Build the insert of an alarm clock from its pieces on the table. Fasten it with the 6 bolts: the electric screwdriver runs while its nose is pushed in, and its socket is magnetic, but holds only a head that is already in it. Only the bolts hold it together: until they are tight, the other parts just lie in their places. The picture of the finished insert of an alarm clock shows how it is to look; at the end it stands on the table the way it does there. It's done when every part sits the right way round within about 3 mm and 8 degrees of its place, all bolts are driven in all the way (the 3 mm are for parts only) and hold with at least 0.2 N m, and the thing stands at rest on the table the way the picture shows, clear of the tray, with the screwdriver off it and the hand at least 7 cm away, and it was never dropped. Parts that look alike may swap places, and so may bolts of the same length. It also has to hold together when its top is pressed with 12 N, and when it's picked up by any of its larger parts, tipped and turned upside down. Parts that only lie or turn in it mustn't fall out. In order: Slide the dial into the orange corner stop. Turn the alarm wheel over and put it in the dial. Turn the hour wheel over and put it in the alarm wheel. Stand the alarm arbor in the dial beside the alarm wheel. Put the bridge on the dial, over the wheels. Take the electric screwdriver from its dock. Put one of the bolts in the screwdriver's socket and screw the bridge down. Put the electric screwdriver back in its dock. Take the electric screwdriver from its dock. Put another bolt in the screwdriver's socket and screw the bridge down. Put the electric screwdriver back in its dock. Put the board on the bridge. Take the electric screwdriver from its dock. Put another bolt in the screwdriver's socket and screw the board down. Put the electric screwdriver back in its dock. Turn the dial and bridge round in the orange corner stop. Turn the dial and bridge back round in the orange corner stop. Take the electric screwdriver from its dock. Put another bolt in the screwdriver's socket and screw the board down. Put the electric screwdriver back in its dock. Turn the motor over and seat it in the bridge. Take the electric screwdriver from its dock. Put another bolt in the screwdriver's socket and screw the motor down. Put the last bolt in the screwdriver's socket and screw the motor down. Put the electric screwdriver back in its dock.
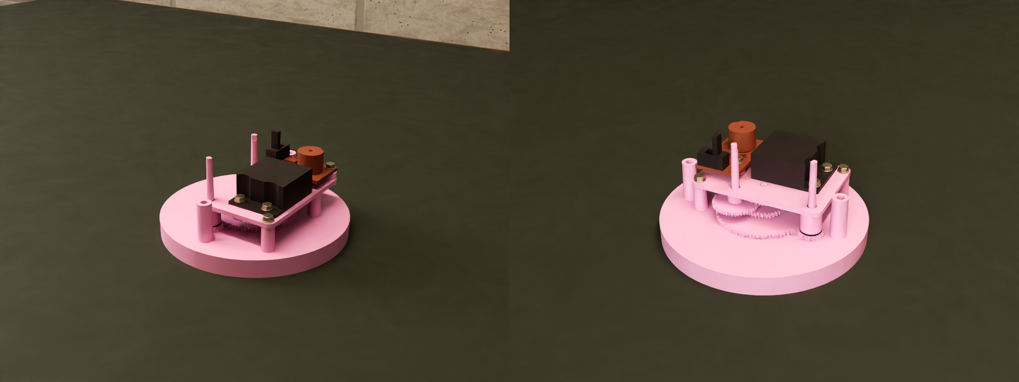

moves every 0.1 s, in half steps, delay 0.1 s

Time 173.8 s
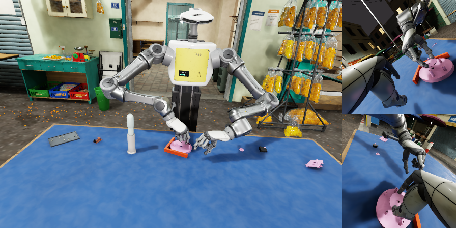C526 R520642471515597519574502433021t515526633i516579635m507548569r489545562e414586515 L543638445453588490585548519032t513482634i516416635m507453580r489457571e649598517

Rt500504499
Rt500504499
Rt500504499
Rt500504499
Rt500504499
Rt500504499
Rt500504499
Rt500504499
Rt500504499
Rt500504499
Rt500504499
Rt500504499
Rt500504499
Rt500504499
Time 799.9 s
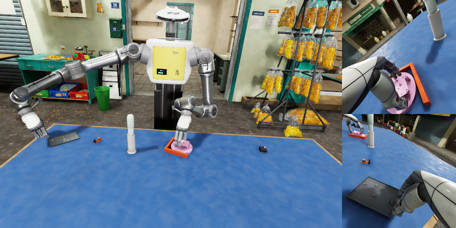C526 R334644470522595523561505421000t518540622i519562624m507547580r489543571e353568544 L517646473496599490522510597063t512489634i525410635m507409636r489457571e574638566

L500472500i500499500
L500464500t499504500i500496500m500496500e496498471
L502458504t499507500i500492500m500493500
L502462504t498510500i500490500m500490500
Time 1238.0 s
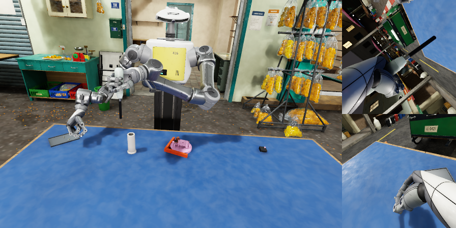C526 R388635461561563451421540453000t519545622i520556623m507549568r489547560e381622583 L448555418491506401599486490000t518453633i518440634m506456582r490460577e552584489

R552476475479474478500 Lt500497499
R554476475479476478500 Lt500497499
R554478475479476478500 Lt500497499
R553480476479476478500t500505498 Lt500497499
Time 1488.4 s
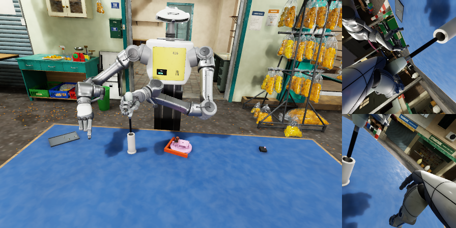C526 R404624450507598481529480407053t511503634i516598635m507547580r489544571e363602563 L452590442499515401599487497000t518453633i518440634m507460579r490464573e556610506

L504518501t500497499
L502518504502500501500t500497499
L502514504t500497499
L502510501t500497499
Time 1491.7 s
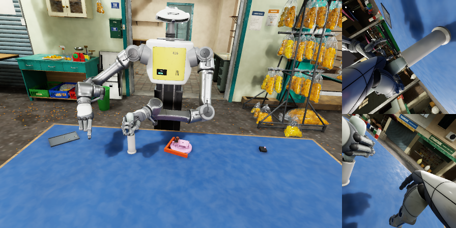C526 R404624450507598481529480407053t511503634i516598635m507547580r489544571e363602563 L452616441499516401599487497000t518453633i518440634m507460579r490464573e557621520

L502506504t500497499
L502506504t500497499
L500504503t500497499
L502502501t500497499
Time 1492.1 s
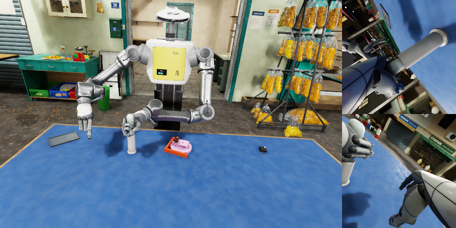C526 R404624450507598481529480407053t511503634i516598635m507547580r489544571e363602563 L452618442499516401599487497000t518453633i518440634m507460579r490464573e557622521

L503504502t500497499
L503504502t500497499
L502498501t500497499
Lt500497499
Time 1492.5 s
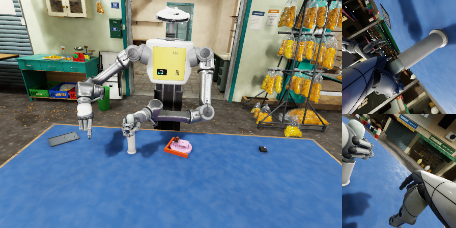C526 R404624450507598481529480407053t511503634i516598635m507547580r489544571e363602563 L452618442499516401599487497000t518453633i518440634m507460579r490464573e557622521

Lt500497499
Lt500497499
Lt500497499
Lt500497499
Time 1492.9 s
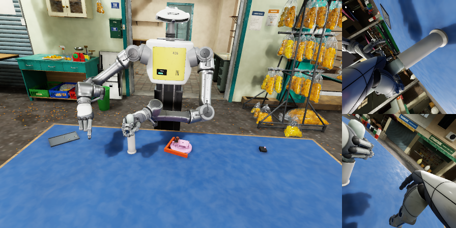C526 R404624450507598481529480407053t511503634i516598635m507547580r489544571e363602563 L452618442499516401599487497000t518453633i518440634m507460579r490464573e557622521

Lt500497499
Lt500497499
Lt500497499
Lt500497499
Lt500497499
Lt500497499
Lt500497499
Lt500497499
Lt500497499
Lt500497499
Lt500497499
Lt500497499
Lt500497499
Lt500497499
Lt500497499
Lt500497499
Lt500497499
Lt500497499m500499497r500498494
Lt499503501i500496502m500498500r500498495
Lt496521504i499483504m499497517r500501504
Lt494534504i501463503m498471545r498486537
Lt492547500i504461501m498438552r496448557
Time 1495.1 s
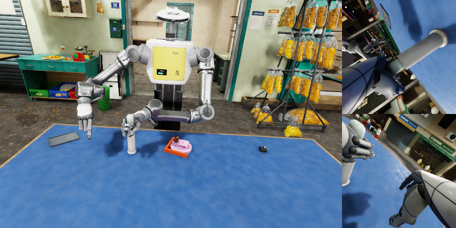C526 R404624450507598481529480407053t511503634i516598635m507547580r489544571e363602563 L452618442499516401599487497004t516464636i517429638m506459590r490465577e557622521

Lt495535497i507468497m499441536r498426548
Lt496525496i506481497m501462511r499437520
Lm502482500r502468501
Lm502489499r502489498
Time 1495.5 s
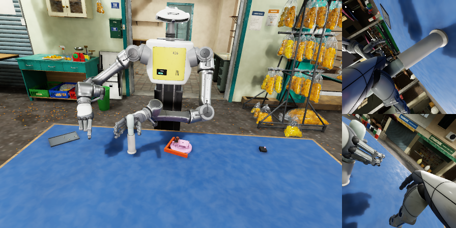C526 R404624450507598481529480407053t511503634i516598635m507547580r489544571e363602563 L452618442499516401599487497098t509507634i524389635m505397636r487393632e557622521

hold
L503498502
L503496510
L503494519
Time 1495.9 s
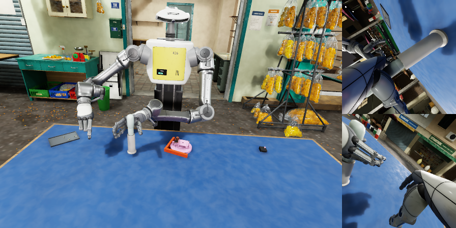C526 R404624450507598481529480407053t511503634i516598635m507547580r489544571e363602563 L452618442499516401599487497104t509510633i524389635m507388635r489387631e557622521

L503490534
L502488546
L501488554
L503488558
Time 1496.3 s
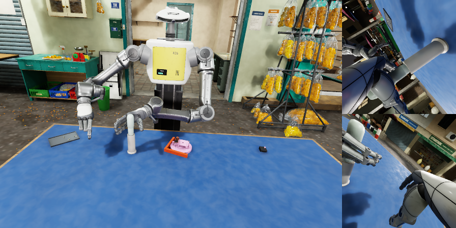C526 R404624450507598481529480407053t511503634i516598635m507547580r489544571e363602563 L452617449499516401599487497104t509510633i524389635m507388635r489387631e558624523

L505488559
L505490559
L503490556
L502492550
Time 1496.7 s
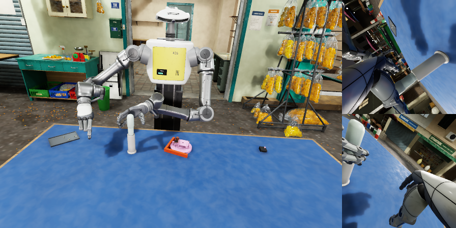C526 R404624450507598481529480407053t511503634i516598635m507547580r489544571e363602563 L453614462499516401599487497104t509510633i524389635m507388635r489387631e559627529

L501492540
L502494528
L500496517
hold
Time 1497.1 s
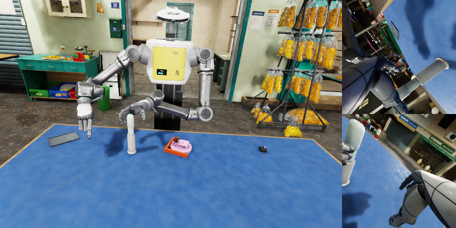C526 R404624450507598481529480407053t511503634i516598635m507547580r489544571e363602563 L453614470499516401599487497104t509510633i524389635m507388635r489387631e559630533

hold
hold
L503498502
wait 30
Rt500499500i501501501m500500501
Rt499496501i503505501m499502514
Rt499491501i506508501m498513536
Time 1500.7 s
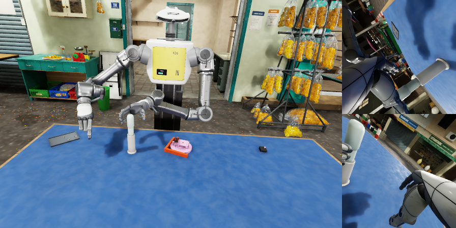C526 R404624450507598481529480407053t511503634i516599635m507547581r489544571e363602563 L453613470499516401599487497104t509510633i524389635m507388635r489387631e558630533

Rt498489500i507508500m499546550
Rt499491499i506509499m501561539
Ri504506499m502545517
Rm501526502
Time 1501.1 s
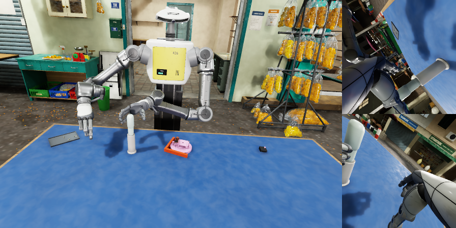C526 R404624450507598481529480407089t509492634i524609636m506586633r489544571e363602563 L453613470499516401599487497104t509510633i524389635m507388635r489387631e558630533

hold
hold
hold
hold
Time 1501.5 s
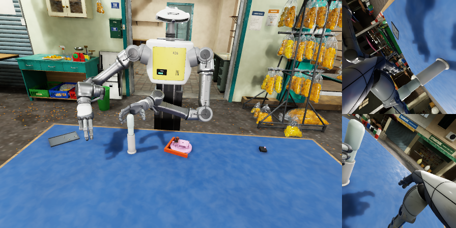C526 R404624450507598481529480407104t509490633i526613635m507612635r489544571e363602563 L453613470499516401599487497104t509510633i524389635m507388635r489387631e558630533

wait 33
L502502501
L502508504503504500500
L504520505508510499500
L507538507513516495500
R504494501t501505501i500498501m500498500 L509550509517522493500
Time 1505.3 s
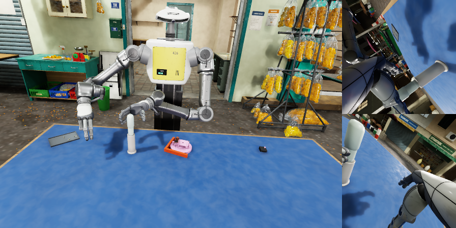C526 R404624450507598481529480407104t509490633i526613635m507612635r489544571e363602563 L453616470496519402599487493104t509510633i524389635m507388635r489387631e560629533

R509484501500498500500i500495501m500495500 L511552508522526493500
R517470500502496501500 L513544509525526496500
R531448497502492501500t500502500i500499500m500499500 L522526510528526495500
R543428494502490504500t500510502i500497501m500496501r500500499 L530510513528524495500
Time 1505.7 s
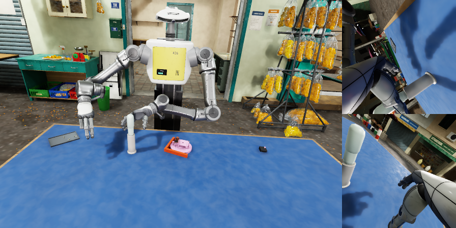C526 R405621450507598482531480407097t509495634i526608636m507608635r489544571e363601561 L454628472481534408595484474104t509510633i524389635m507388635r489386631e571625526

R555416492502488504500t500519502i499492502m500492501r500500497 L536498515529522496500
R561408494503488502500t500523501i499490502m500489500 L542490517531520497500
R564408499503488502500t499492498i500503498m500503499r500500499 L547490516534516500500
R564412503503488502500i501506498m500506499r500500503 L553490515536514501500
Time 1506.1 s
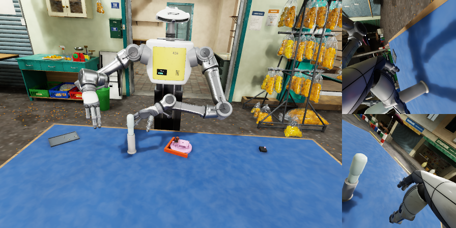C526 R416604448506599484539483409073t512512636i525601638m506601636r489544569e361593549 L461629476468552421589489456104t509510633i524389635m507388635r489386631e585612515

R564412503503488502500 L558490514535510502500
R565412501503488502500 L561492511535506502500
R564412503502488501500 L562494509535504505500
R564418503502486501500 L565496509537500506500
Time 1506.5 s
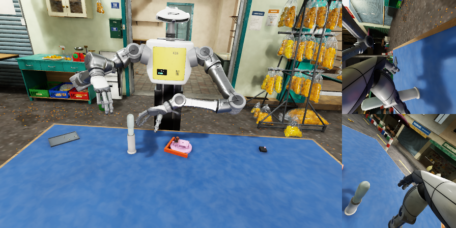C526 R430586448505599487547486413094t510496634i526607636m507606635r489544571e363583534 L472628479461569439586503448104t509510633i524389635m507388635r489386631e600597509

R567434505503486502500 L568498508534494507500
R575454511505484503500 L568498504533492509500
R587476519505482503500e547490440 L568498497533488509500
R595494525505482503500 L571498489533484509500
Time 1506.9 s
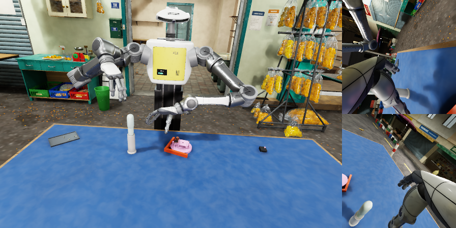C526 R445572449504599490556489418095t510496634i526607636m507606635r489544572e369573519 L486628481458580457586521454104t509510633i524389635m507388635r489386631e614584510

R600504528505480503500 L571498486530480509500
R601506529505480503500 L569496485528478509500
R601506529503480502500 L565498487525476510500
R601508529503480502500 L562502485523472509500
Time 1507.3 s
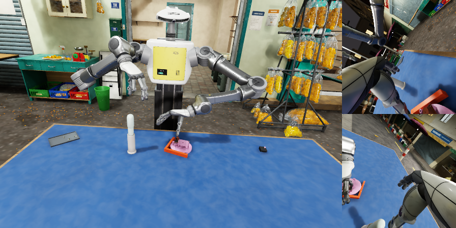C526 R466572455502600494568494427095t510496634i526607636m507606635r489544572e381573507 L502628478457585470589536473104t509510633i524389635m507388635r489386631e626573515

R600512528505480503500 L561504482520472509500
R594522527505482503500 L563502480519472508500
R578540525503484502500 L563504480517470507500
R564558528504484501500 L562506478514468508500
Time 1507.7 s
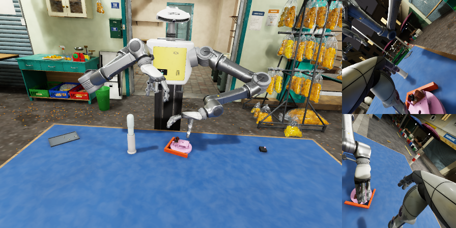C526 R487575461499600498578499437095t510496634i526607636m507606635r489544572e396573498 L516629474456587475589545498104t509510633i524389635m507388635r489386631e634570525

R553572529503486500500 L562508478513468506500
R547580528502488501500 L563508476511468505500
R543588525502488501500e532560517 L562508478511468505500
R544590521502488501500 L561508479511466505500
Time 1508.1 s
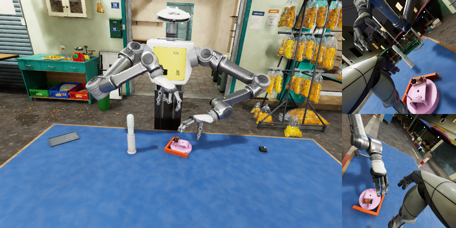C526 R500590466498600500584502446095t510496634i526607636m507606635r489544572e404582497 L530630468458587475584548524104t509510633i524389635m507388635r489386631e640576539

R543590523502488501500 L558508480509466504500
R543586525503490502500 L555508480507468505500
R545584529502490501500 L545506485505476503500
R547584530502488501500 L531504490503484502500
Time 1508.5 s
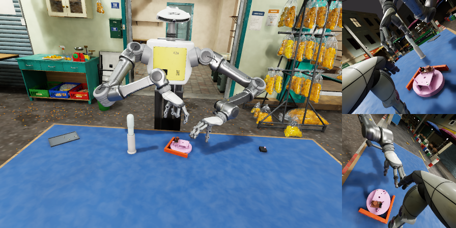C526 R510610471496600502588505453095t510496634i526607636m507606635r489544572e411593501 L544632463460587472573549547104t509510633i524389635m507388635r489386631e641586553

R540584526502490501500 L512500496500490500500
R535580520502492501500
R525572517500494500500
R514558512500496500500 L496498502500500500500
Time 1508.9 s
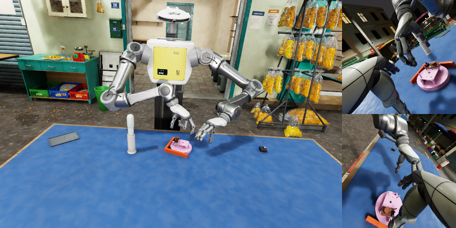C526 R520629476494600504591507460095t510496634i526607636m507606635r489544572e418602505 L548633462462588470569548554104t509510633i524389635m507388635r489386631e640590558

R504542508
R499526504
R499512502
hold
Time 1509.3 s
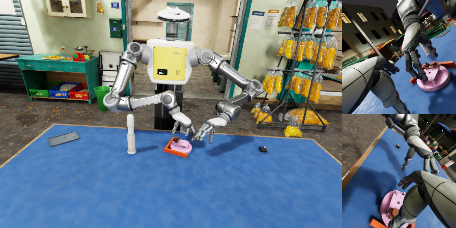C526 R522639478493600504592508462095t510496634i526607636m507606635r489544572e419606509 L548633462462588470569548554104t509510633i524389635m507388635r489386631e640590558

hold
R497498500
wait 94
R499500502
R499504502
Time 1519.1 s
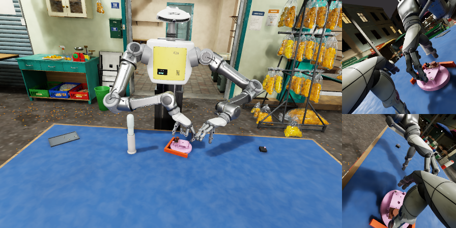C526 R522639477494600504592507462095t510496634i526607636m507606635r489544572e419607509 L548633462462587470569548554104t509510633i524389635m507388635r489386631e640590558

R498510503498498499500
R496514502
R497518500
R497518500
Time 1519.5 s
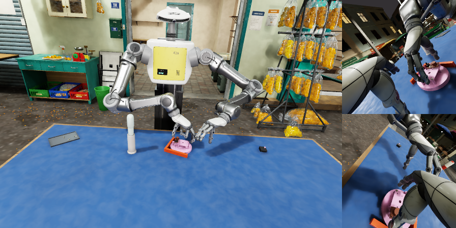C526 R522642477494600503592507463095t510496634i526607636m507606635r489544572e419607510 L548633462462588470569548554104t509510633i524389635m507388635r489386631e640590558

R499514502
R497510500
R496506502
R498502503
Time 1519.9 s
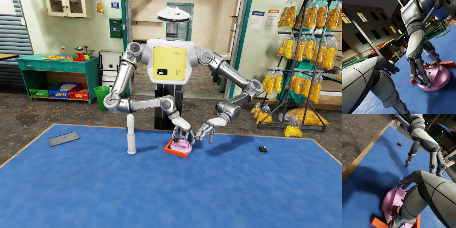C526 R522645477494600503592507463095t510496634i526607636m507606635r489544572e419609511 L548633462462587470569548554104t509510633i524389635m507388635r489386631e640590558

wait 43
Rt500501500m500499500
Rt501505500i500497500m500496500
Rt501508500i500493500m500492500
Rt502510500i500491500m500490500
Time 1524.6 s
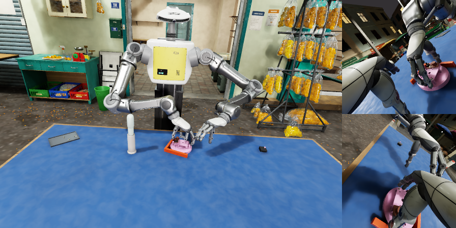C526 R522646477494600503592507463092t510497634i526606636m507605635r489544572e419609512 L548633462462587470569548554104t509510633i524389635m507388635r489386631e640590558

Rt500501500i500490500m500489500
Rt500503500i500501500m500499500
Rt501509501i500499500m500497500r500500498
Rt501514500i499497500m500496499r500500497
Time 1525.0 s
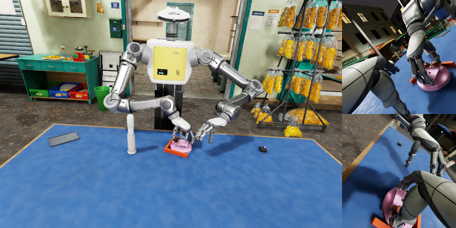C526 R522646477494600503593507463078t511503634i526597636m507597635r489544572e419609512 L548633462462587470569548554104t509510633i524389635m507388635r489386631e640590558

Rt501514500m500494500r500500497
Rt500512500i499495501m500494500r500500497
Rt500511500i500493501m500491500r500500497
Rt500510499i500493500r500500497
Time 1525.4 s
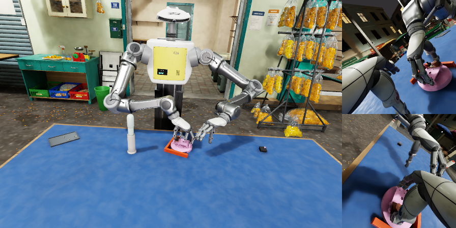C526 R522646477494600503592507463069t512511634i525597636m507596635r489544568e419609512 L548633462462588470569548554104t509510633i524389635m507388635r489386631e640590558

Rt500510499r500500497
Rt500510499i500493500m499495499r500501497
Rt500508500i500494500m500495500r500501497
Rt500505500i500495500m500496500r500501497
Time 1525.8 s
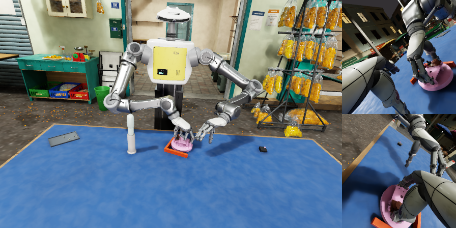C526 R522646477494600503592507463063t513514634i525594636m507591635r489544564e419609512 L548633462462587470569548554104t509510633i524389635m507388635r489386631e640590558

Rt500503500i500496500m500497500r500501498
Rt500502500i500497500m500498500r500501500
Rt500501500i500498500m500499500r500500503
Rt500501500r500499504
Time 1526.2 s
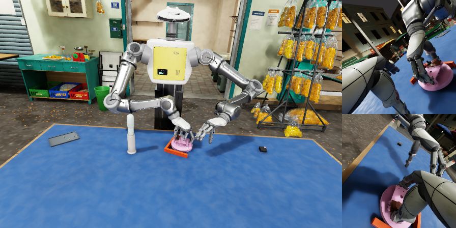C526 R522646477494600503593507463064t512513634i526594635m507591635r489545562e419609512 L548633462462587470569548554104t509510633i524389635m507388635r489386631e640590558

Rt500501500i500499500r500499504
Rr500499503
Rr500499503
Rt500501500m499500500
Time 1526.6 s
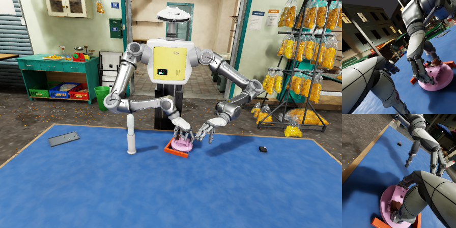C526 R522646477494600503593507463065t512512634i526594635m507591635r489544567e419609512 L548633462462587470569548554104t509510633i524389635m507388635r489386631e640590558

hold
Rr500500501
Rm500499500
hold
Rr500500501
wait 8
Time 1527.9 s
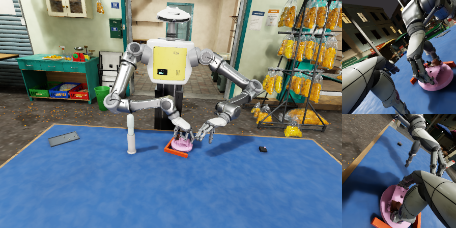C526 R522646477494600503592507463065t512512634i526595635m507592635r489543570e419609512 L548633462462587470569548554104t509510633i524389635m507388635r489386631e640590558

hold
hold
hold
hold
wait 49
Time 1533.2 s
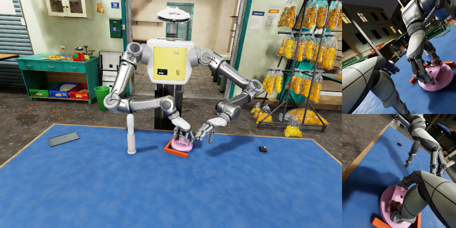C526 R522646477494600503592507463065t512512634i526595635m507592635r489543570e419609512 L548633462462587470569548554104t509510633i524389635m507388635r489386631e640590558

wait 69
R497498500
R497500500498500499500
R497500498
R498500496496500499500
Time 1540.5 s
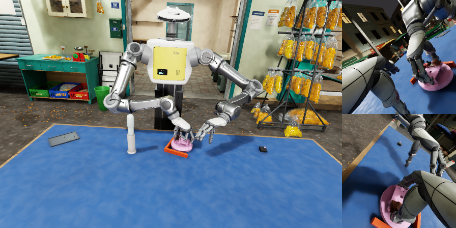C526 R522646477494600503593506463065t512512634i526594635m507592635r489543570e418609512 L548633462462587470569548554104t509510633i524389635m507388635r489386631e640590558

R497500493494500498500t500501500
R496502495494500498500
R495502497
R497502498497500498500
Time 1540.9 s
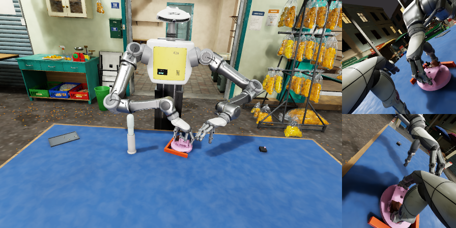C526 R521646476495600499593504462065t512512634i526594635m507591635r489543570e418610512 L548633462462587470569548554104t509510633i524389635m507388635r489386631e640590558

R497502498
R497504500t500502500
Rr500500499
R498500503
